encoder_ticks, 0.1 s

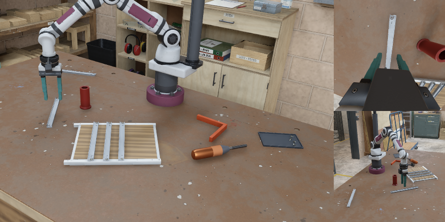R joints 37 50 80 -17 59 88, 385 -293 63, 0 -1 -100, -64 77 0, 44. Camera 1260 739 690, -77 -44 -46, -52 85 6
2470,2615,2953,1860,2723,3046,44

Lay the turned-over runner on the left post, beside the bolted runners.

2425,2619,2913,1852,2765,3074,44
